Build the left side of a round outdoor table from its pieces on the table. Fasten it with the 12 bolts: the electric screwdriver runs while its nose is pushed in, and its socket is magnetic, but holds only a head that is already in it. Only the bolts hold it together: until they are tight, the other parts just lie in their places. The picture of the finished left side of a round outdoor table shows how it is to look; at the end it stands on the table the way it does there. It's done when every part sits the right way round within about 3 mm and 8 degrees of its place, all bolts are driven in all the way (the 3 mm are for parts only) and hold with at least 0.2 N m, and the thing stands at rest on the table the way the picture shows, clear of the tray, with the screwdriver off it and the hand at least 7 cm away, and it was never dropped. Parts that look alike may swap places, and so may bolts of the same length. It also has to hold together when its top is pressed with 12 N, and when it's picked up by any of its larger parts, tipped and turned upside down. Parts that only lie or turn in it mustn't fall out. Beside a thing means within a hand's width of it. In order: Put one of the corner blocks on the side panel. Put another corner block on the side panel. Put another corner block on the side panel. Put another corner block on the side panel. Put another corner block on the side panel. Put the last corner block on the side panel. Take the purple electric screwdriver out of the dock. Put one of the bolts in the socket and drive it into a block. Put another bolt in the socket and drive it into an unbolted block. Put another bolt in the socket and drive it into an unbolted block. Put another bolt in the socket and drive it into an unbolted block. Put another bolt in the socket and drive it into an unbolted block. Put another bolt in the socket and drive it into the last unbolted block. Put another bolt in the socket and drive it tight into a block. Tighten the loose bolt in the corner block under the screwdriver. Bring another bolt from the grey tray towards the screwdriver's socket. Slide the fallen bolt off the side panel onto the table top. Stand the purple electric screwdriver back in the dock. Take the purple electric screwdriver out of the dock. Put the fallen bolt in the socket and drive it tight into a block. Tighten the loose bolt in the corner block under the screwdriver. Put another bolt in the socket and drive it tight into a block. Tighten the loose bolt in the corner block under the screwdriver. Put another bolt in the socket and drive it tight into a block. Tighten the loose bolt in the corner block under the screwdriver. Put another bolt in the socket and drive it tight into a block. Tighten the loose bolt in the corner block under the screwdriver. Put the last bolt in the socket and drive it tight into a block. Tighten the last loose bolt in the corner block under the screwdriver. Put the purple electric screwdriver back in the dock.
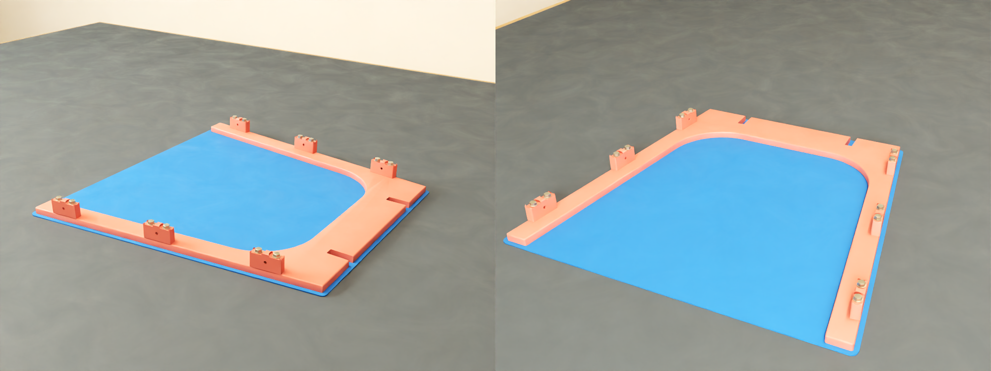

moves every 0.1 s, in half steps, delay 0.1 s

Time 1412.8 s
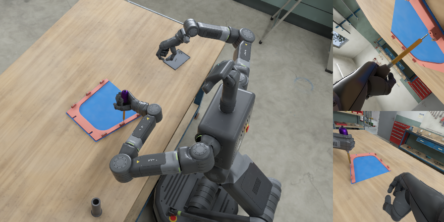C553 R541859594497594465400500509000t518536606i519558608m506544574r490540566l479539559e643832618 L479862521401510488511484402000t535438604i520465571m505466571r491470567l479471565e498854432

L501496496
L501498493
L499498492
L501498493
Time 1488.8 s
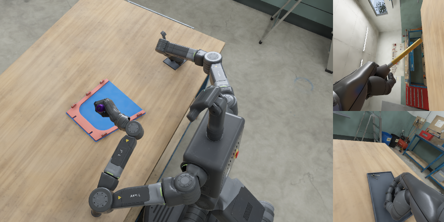C553 R565908644499597524599497515000t518541604i519554606m506545563r490543556l478542551e602846584 L460833491407536509511549414000t536437603i520465571m506466571r491470567l479471565e481852396

R500474497t503514491
R501474496 Lm499491486
R500482497
R501492498
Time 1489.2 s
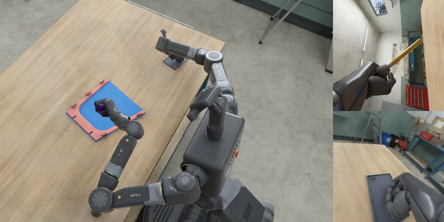C553 R565905644499597524599497515000t518542604i519553606m506545563r490543556l478542551e603845585 L461833491407536509511549414000t536437603i520465571m505466571r491470567l479471565e481852395

hold
hold
Lm500491487
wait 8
Le497488497
Le494464492
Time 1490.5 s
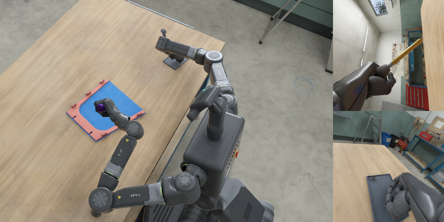C553 R565904644499597524599497515000t518542604i519553606m506545563r490543556l478542551e603845585 L461833491407536509511549414000t536437603i520465571m505466571r491470567l479471565e481852395

Le490444487
Ll501489482e490434487
Ll500489482e492432488
Le495432491
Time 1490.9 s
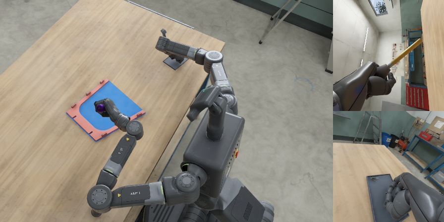C553 R565904644500597524599497515000t518542604i519553606m506545563r490543556l478542551e603845585 L461833491407536509511549414000t536437603i520465571m505466571r491470567l479471565e480843393

Le498444493
hold
Lm500491487
R500496497
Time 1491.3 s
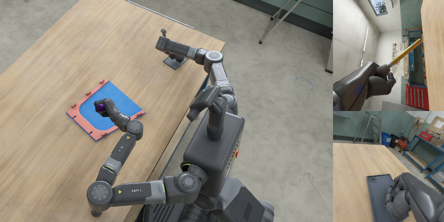C553 R565904644499597524599497515000t518542604i519553606m506545563r490543556l478542551e603845585 L461833491407536509511549414000t536437603i520465571m505466571r491470567l479471565e479833391

Ll500490482
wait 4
R503494497 Ll499490482
R503484497t503514490
R499470494
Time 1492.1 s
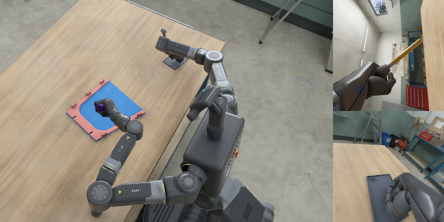C553 R565904644500597524599497515000t518542604i519553606m506545563r490543556l478542551e603845585 L460833491407536509511549414000t536437603i520465571m505466571r491470567l479471565e479833391

R491458480499490504500e523478503
R480454458497476510500 Ll500490482
R466464434493460518500
R455474416492448522500 Lr499489486
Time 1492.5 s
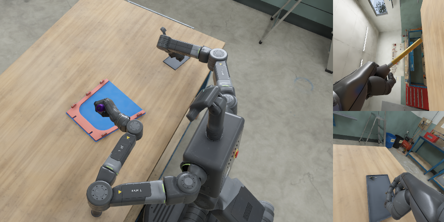C553 R563897640495597523597500522000t518542604i519553606m506545563r490543556l478542551e608841585 L460833491407536509511549414000t536437603i520465571m505466571r491470567l479471565e479833391

R447482407491442524500
R443486405490440525500i503488492
R443488405490440525500
R445488406491442526500
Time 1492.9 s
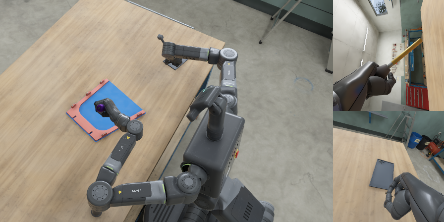C553 R551893621471595509578518560000t518542604i519553606m506545563r490543556l478542551e620838585 L461833491407536509511549414000t536437603i520465571m505466571r491470567l479471565e479833391

R446486405491440526500
R446486405490440525500
R445488406490440525500
R442488406490440525500
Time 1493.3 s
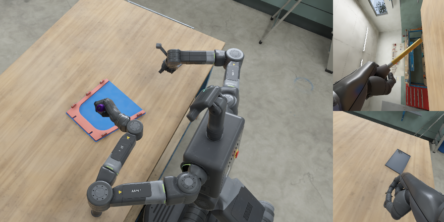C553 R539891601455589488544533583000t518542604i519553606m506545563r490543556l478542551e627837584 L461833491407536509511549414000t536437603i520465571m505466571r491470567l479471565e479833391

R441488408491440526500e510492498
R441488408491440526500t502516490i503487492
R441488408491440526500t501515491 Lm500490488
R504498501501502498500i503487492
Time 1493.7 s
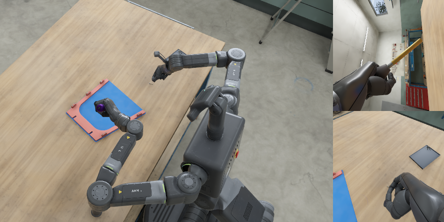C553 R527889582450579464501542591000t519543605i519552605m506545563r490543556l478542551e629836583 L461833491407536509511549414000t536437603i520465571m505466571r491470567l479471565e479833391

Rt502515489i503486491
R522498533t502516489i503485491
L503494497
Ri503485490
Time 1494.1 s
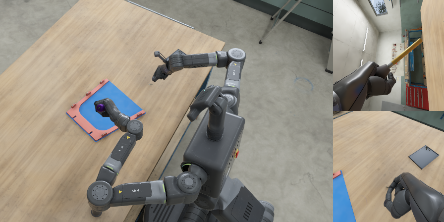C553 R529889585450581468508541591000t519543605i519552606m506545563r490543556l478542551e630836583 L461833491407536509511549414000t536437603i520465571m506466571r491470567l479471565e479833391

Rt502517488i504485489
hold
Lm500491487
Ri504484489
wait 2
Rt501515490i503487491
Rt501514491i503488492m500500501
Rr500500501l500499501
Rt501513491
Rt501512492i502489493m500500501r500499501
Rm500500502r500499501l501500501
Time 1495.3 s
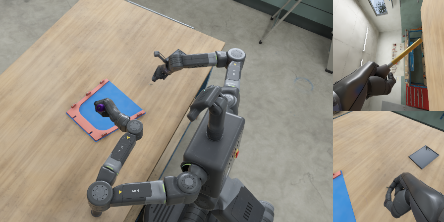C553 R529889585450581468508541591000t519543607i519551608m507545564r490543557l478541552e629836583 L460833491407536509511549414000t536437603i520465571m506466571r491470567l479471565e479833391

hold
Ri502490493
Rt500511492r500500501l500500501
hold
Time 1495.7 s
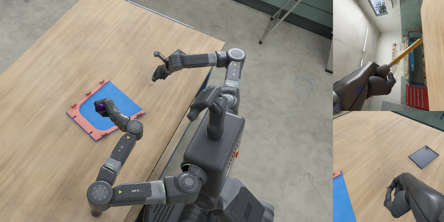C553 R529889585450581468508541591000t519543607i519551608m507545565r490542558l479541553e629836583 L461833491407536509511549414000t536437603i520465571m506466571r491470567l479471565e479833391

Rt501512492
hold
hold
hold
hold
hold
Ll500489482
hold
hold
hold
Li501491486m499491487
hold
hold
hold
Lm500491487
hold
hold
hold
Ll500490482
hold
hold
hold
hold
hold
hold
hold
hold
Ll499490482
hold
hold
hold
Lm500491487l500490482
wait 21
Li502491486
hold
hold
hold
hold
hold
hold
Li501491486
Ll501489482
Ll500489482
hold
hold
hold
hold
hold
Ll500490482
hold
hold
hold
hold
Ll499490482
hold
hold
hold
hold
hold
hold
hold
hold
hold
hold
Ll500490482
hold
hold
hold
hold
hold
hold
Lr498489486
hold
hold
hold
R496496492503498500500t501509493i502492494m500499501r500500501l501499501
R491496482506494499500t500501497i501499498m500498504r500500502l500500502
R482496468511488496500t499492501i499507500m500500503r499500504l501498503 Lr499489486
R474498456518482494500t499490500i499510500m500500507r500498506l501498504
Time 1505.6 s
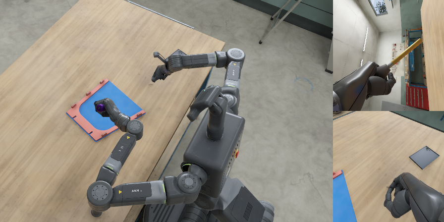C553 R528889584451581468506540592000t519543606i519551607m507544567r490542560l479540554e628836583 L461833491407536509511549414000t536437603i520465571m505466571r491470567l479471565e479833391

R464498440525476492500m500500506r500498504l501498503
R455498425529470490500r500499503l500500502
R450496416532466490500l500500501e407518507
R447496413534466489500r500500501l500500501
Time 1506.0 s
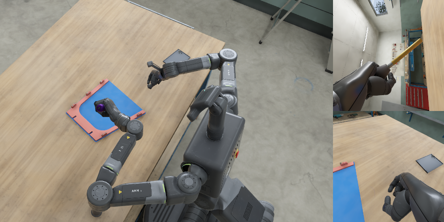C553 R521889573460588474493525596003t518534606i518561607m507543574r490540565l479538558e617840585 L460833491407536509511549414000t536437603i520465571m505466571r491470567l479471565e479833391

R453498418532468490500l500500501
R460498426528472492500 Ll500489482
R471500440522478492500
R478498454518482494500
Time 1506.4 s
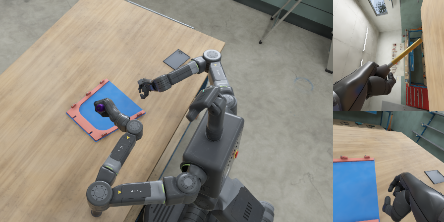C553 R512890558471595486473506596004t518533606i518561607m507543574r490540566l479539559e598843584 L460833491407536509511549414000t536437603i520465571m505466571r491470567l479471565e479833392

R484498469511488496500
R489498478507492498500
R494498488
R498498493503498500500
